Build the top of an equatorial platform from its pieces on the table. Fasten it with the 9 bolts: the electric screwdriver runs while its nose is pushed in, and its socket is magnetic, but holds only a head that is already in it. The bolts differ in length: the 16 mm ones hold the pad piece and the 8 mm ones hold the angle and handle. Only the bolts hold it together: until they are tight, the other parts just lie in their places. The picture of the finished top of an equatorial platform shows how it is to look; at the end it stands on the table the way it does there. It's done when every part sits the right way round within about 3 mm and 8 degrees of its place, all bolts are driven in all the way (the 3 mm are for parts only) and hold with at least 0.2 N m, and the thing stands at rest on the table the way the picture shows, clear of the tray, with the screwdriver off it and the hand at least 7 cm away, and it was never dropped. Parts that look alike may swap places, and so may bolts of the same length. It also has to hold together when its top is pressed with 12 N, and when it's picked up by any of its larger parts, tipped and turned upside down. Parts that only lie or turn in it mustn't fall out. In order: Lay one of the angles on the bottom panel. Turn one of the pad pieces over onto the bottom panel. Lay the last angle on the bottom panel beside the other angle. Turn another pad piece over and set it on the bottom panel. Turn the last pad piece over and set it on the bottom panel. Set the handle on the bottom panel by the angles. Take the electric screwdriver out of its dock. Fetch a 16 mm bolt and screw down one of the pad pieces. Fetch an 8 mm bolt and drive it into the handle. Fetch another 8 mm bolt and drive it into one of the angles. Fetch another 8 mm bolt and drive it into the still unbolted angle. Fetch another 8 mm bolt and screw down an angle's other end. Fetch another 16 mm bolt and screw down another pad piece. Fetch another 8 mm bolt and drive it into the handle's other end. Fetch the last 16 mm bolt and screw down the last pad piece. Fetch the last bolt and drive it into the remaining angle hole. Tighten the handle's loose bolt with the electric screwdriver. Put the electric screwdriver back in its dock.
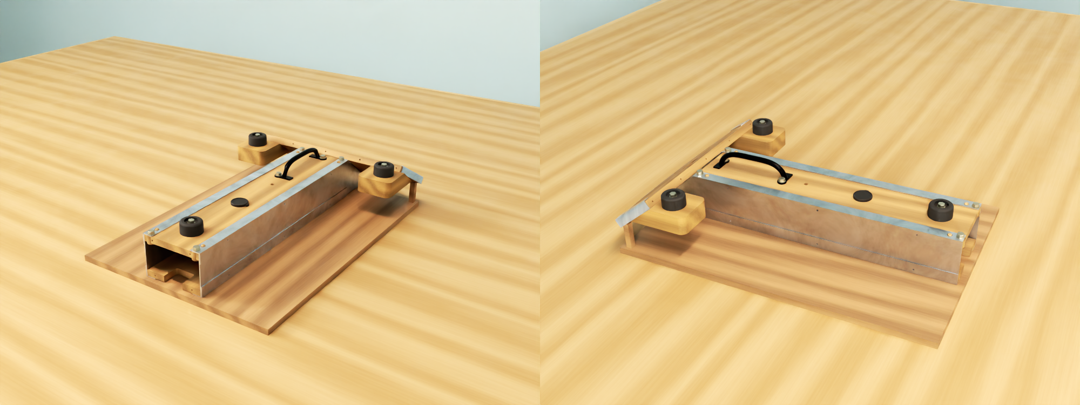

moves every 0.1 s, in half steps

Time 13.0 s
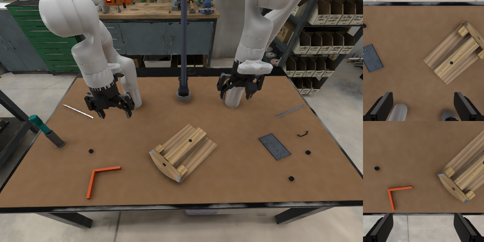C549 R441609350499600498600501504085e402523417 L545597364497600504400498494086e596520428

hold
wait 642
R490506508500506500500
R474512520500514500460
R455520535500526500460
R441528549500536500460
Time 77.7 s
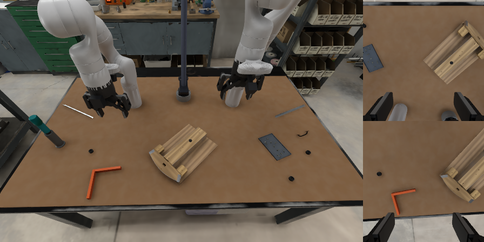C549 R436611354498600498600502494072e402521423 L545597364497600504400498494086e596520428

R429534557500542500460
R425534559500542500461
R423532559500544498500
R425532559500544498500
R427534559500544500500
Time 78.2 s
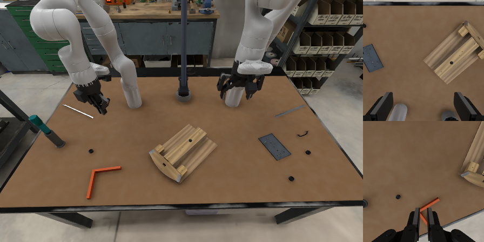C549 R417620369498600499589501455011e407516443 L545597364497600504400497494086e596520428

R427534559500544500500
R425534559500544500500
R425536559500542500500
R425536561500542500500
R425534561500544502500
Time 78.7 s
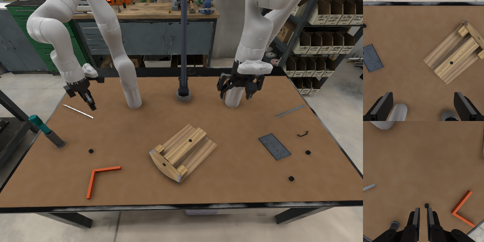C549 R397630385498600500565501424011e416515452 L545597364497600504400497494086e596520428

R425534561500544502500
R425534561500544500500
R425534561500544500500
R425536559500544502500
R425536559500542502500
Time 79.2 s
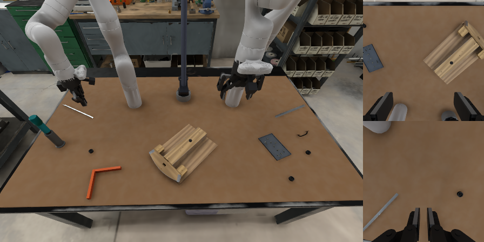C549 R378640401498600501529501404011e415515453 L545597364497600504400497494086e596519428

R425534559500542500500
R423534559500544500500
R425534559502544502500
R427534559502544502500
R427534557500544502500
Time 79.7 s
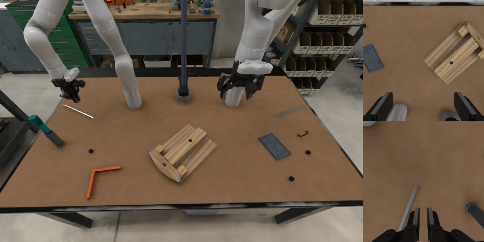C549 R358649417499600502489502401011e404516451 L545597364497600504400497494086e596519428

R427536559500542502500e440512505
R431536557500540502500
R447544543500532502500
R466552527500520502500
R486548512500508500500
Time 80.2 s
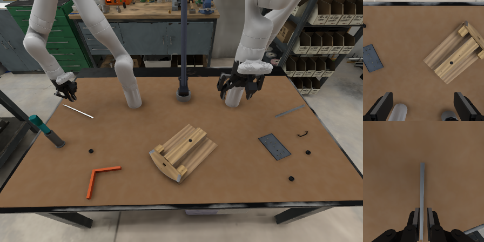C549 R342660430499600502458501409011e387521451 L545597364497600504400497494086e596519428

R496534504
R500522498
R500514498
R500506498
hold
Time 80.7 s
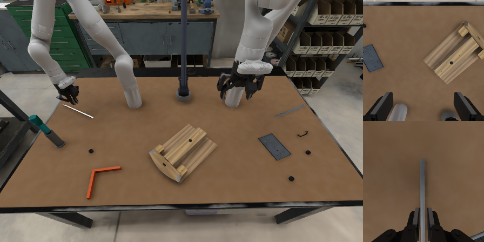C549 R342666430499600502457501410011e382523450 L545597364497600504400498494086e596520428

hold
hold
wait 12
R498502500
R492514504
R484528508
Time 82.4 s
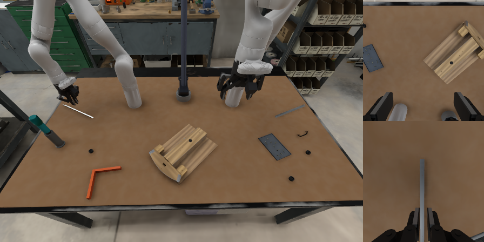C549 R341667430499600502458501409011e381523450 L545597364497600504400498494086e596520428

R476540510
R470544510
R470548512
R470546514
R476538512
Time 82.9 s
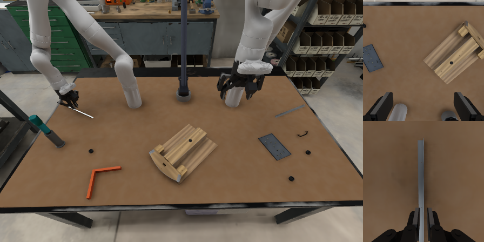C549 R334679433500600502458502409011e367530450 L545597364497600504400497494086e596519428

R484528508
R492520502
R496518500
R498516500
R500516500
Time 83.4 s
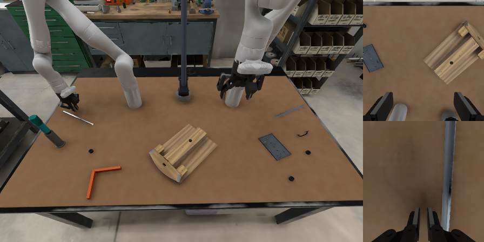C549 R332685434499600502458501409011e361534449 L545597364497600504400498494086e596519428

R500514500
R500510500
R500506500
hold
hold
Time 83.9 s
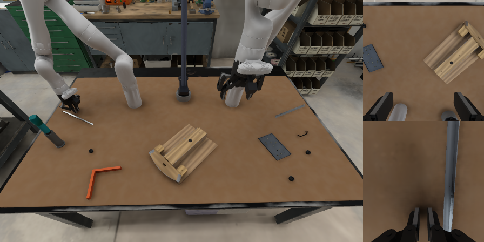C549 R332688434499600502458501409011e359536449 L545597364497600504400498494086e596520428

hold
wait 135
R500488500
R502470498
R510454486
R524446472
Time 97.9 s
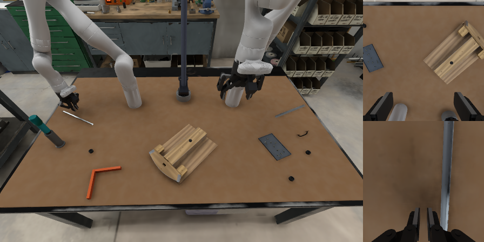C549 R333682433499600502457501410011e364532449 L545597364497600504400498494086e596520428

R537444453502498500500
R545448443
R545456441
R537464451
R529474464
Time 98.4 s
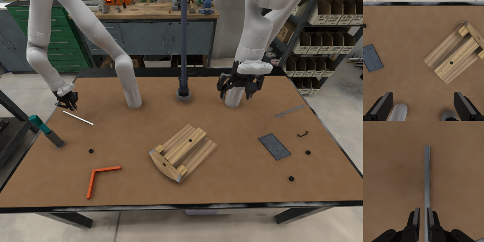C549 R343669420499600503458502409011e379524444 L545597364497600504400498494086e596520428

R520484478
R512490486
R508492490
hold
hold
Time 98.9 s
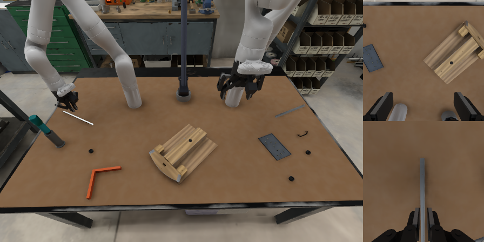C549 R346666416499600503458502409011e383523443 L545597364497600504400498494086e596520428

hold
hold
R500500500
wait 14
R498506502
R488520504
R478538510
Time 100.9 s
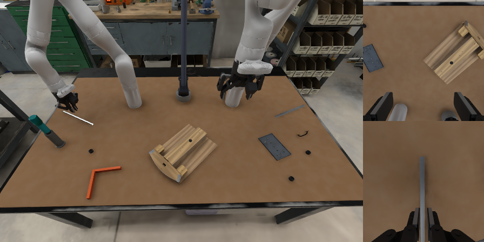C549 R345669417499600503458502409011e381524443 L545597364497600504400498494086e596520428

R470550512
R468554515
R468552513
R474544510
R484534506
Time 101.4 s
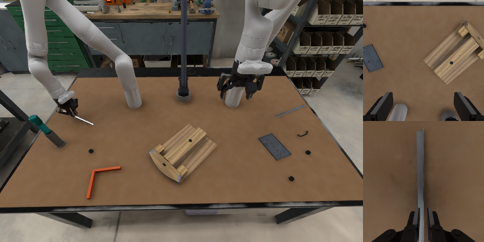C549 R337682420499600503458502409011e366532440 L545597364497600504400497494086e596519428

R492524504
R498520502
R500518500
R500516498
R500510500
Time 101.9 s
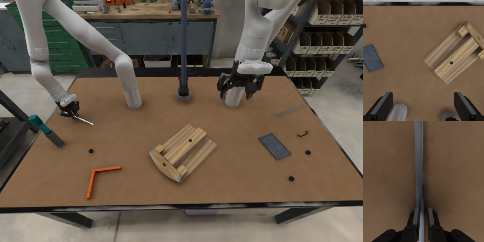C549 R337687420499600503458502409011e361535438 L545597364497600504400498494086e596519428

R500504500
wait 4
R500500500
hold
hold
hold
R500500500500498500489
hold
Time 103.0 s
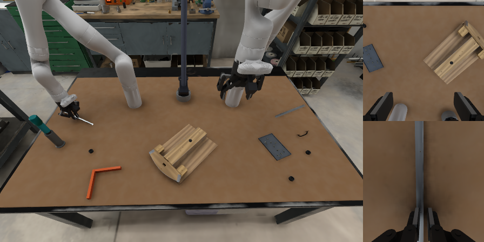C549 R337688420499600503459502409011e361535438 L545597364497600504400498494086e596520428

hold
hold
hold
hold
hold
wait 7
